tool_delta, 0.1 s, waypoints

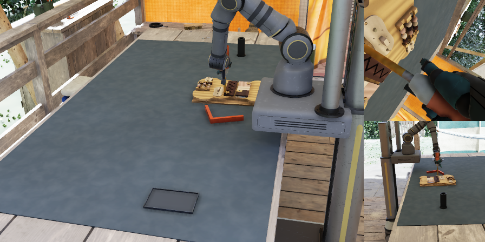R 188 683 1824, 75 37 54, -60 6 80, 0, tips 57 79 65, 17 26 67, 4 21 56. Base. Camera 831, -2 46 89, 100 4 0

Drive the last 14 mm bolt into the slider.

R499500500500500499500t497500502i501499493m501504495 B500500500
